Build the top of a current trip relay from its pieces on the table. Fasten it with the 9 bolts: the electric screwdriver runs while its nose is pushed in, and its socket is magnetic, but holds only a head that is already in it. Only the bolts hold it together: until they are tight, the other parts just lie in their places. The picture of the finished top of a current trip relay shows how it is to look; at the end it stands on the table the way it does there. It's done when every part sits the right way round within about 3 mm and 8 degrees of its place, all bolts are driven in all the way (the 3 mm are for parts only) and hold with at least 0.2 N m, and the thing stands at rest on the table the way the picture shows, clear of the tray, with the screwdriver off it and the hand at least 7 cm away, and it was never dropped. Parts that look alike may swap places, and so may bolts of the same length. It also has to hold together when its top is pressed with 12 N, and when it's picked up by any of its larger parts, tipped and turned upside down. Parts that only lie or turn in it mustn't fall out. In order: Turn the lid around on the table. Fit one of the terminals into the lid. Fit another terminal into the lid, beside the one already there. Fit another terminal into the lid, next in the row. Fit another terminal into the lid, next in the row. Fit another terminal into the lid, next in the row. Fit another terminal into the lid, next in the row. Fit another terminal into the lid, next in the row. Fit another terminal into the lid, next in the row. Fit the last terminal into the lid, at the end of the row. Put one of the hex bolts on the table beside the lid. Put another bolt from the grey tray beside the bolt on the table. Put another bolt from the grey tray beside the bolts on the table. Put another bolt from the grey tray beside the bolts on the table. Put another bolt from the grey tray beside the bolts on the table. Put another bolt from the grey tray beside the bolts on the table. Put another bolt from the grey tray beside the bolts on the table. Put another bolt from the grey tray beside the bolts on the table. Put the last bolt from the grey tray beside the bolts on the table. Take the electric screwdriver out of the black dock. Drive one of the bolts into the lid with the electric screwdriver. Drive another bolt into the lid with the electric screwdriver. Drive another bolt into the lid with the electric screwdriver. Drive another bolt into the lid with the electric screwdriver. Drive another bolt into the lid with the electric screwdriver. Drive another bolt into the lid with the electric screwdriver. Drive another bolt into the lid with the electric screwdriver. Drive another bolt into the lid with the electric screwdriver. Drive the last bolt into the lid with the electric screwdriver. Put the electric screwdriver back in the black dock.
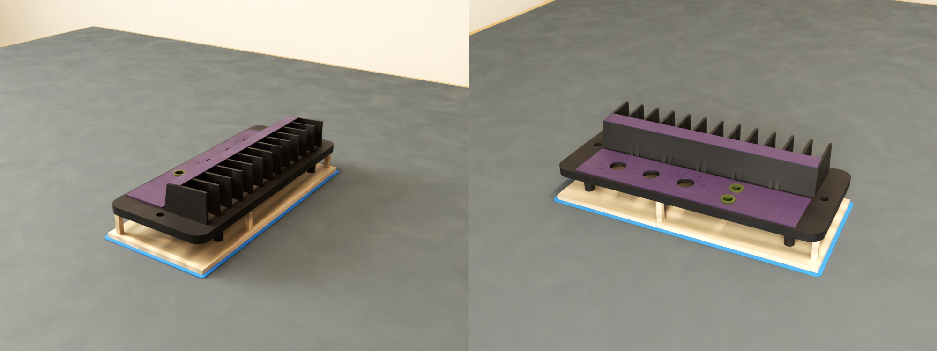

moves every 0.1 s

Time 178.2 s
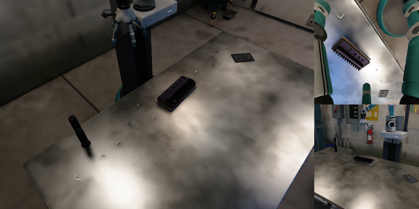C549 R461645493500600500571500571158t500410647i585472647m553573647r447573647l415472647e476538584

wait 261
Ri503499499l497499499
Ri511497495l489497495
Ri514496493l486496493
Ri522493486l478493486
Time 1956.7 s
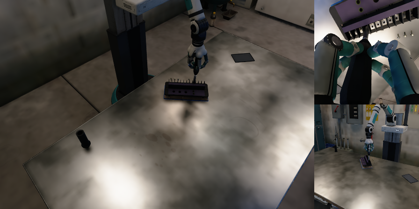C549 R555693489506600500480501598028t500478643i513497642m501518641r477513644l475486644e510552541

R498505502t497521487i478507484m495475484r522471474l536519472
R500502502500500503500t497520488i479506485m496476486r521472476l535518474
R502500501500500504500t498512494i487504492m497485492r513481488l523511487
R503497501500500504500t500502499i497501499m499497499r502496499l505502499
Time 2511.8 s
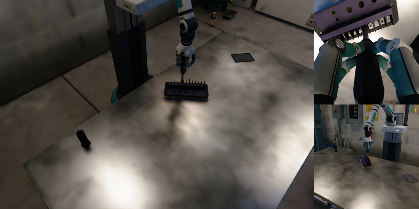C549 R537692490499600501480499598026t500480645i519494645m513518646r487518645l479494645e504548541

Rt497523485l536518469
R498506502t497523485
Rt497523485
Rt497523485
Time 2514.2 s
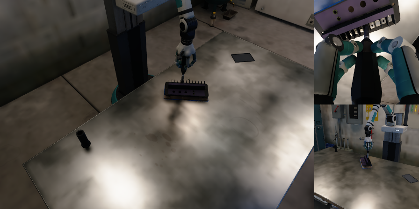C549 R538691491500600500480500598035t500476645i523494645m514521646r483520646l476491646e504547542

Rt500515493i478505488m487479487r515482487l522509488
Rt500527484i464510474m478467473r524470474l536513474
R499498500t500529481i462512469m477467469r524468469l538513469
Rm476468469r523469470l537513470
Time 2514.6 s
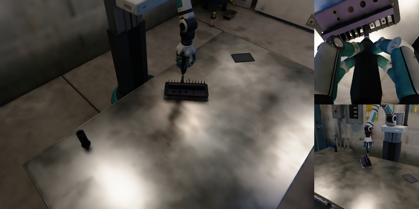C549 R538692491500600500480500598026t500479644i520495644m513517644r487517644l479492644e504547542

Rr522469471l536513471
R499497500t500527482
R499496500
R499494500i463510470l536514471
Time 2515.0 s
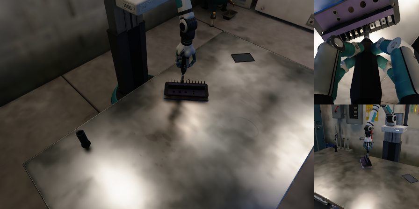C549 R538691490500600500480500598026t500480644i520495644m512517644r486517644l479492644e504547542

R499493501
R499493501m477469470
R499493501
R499493500l536515471
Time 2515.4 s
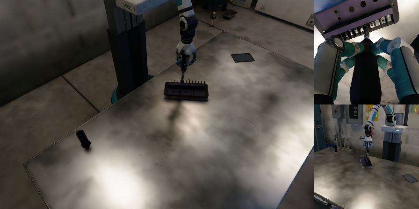C549 R538689490500600500480500598026t500480644i520495644m512517644r486517644l479492644e503546543

hold
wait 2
Rm476469470
hold
Rr524470471
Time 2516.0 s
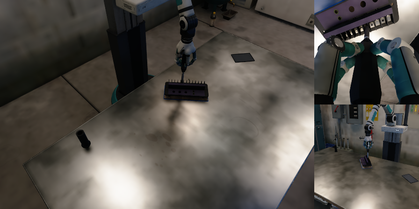C549 R538688490500600500480500598026t500480644i519495644m512518644r486517644l479492644e503546543

Ri463509471
hold
Rl536516470
Ri463509470
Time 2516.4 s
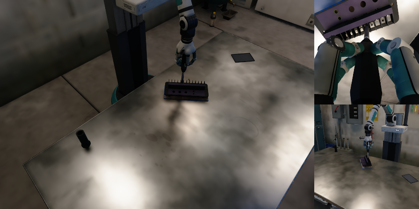C549 R538688490500600500480500598026t500480644i519495644m512518644r487517644l479492644e503546543

hold
Rm475469469
Rl536514471
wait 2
R500497502
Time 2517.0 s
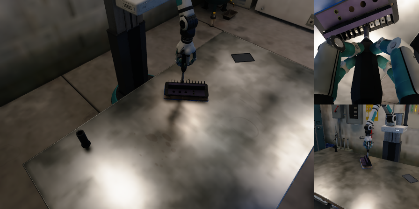C549 R538688490500600500480500598026t500480644i519495644m512518645r487518644l479493644e503546543

R500496503r523469471
R499495505
R499494507l536515471
R502495515496495502500
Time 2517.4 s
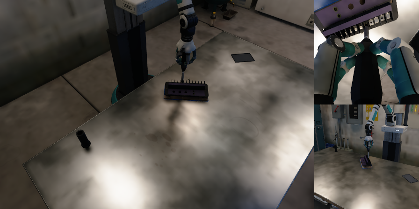C549 R538687493500600499480501598026t500480644i519495644m512518645r487518645l479493644e502544545

R506498524490488506500
R510499531486483508500
R511500532486483508500m474469469
R510502530487484508500
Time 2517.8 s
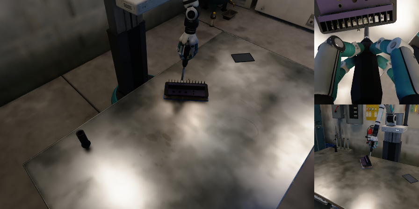C549 R541687503493598482460514591026t500480644i519495644m512518645r487518645l479493644e508540554

R508506529488485507500
R507509528488485507500r523469470
R507512528488485507500
R507515529488485507500
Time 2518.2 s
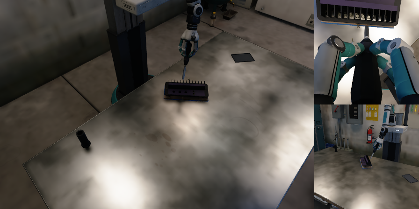C549 R545692516489591460437525573026t500480644i519496644m512518645r486517645l479492645e516541563

R509519532487484507500
R510521534485482507500i463508470l536516470
R508521531486483507500
R505519526488485506500
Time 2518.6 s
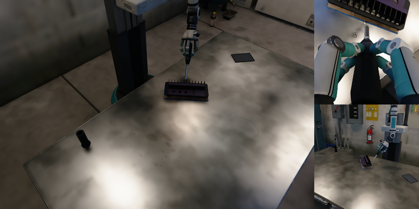C549 R549701529492580440419530550026t500480644i519496644m511518645r486517645l479492645e531550572

R501514519491489505500r524469470
R499509512494492503500l535517470
R499504506497496501500
hold
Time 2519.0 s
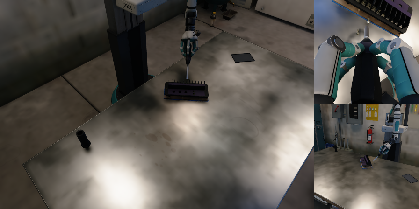C549 R550705533496574433413530539026t500480644i519496644m511518645r486517645l479492644e539557578

hold
Rr525469470
hold
hold
Rm475469468
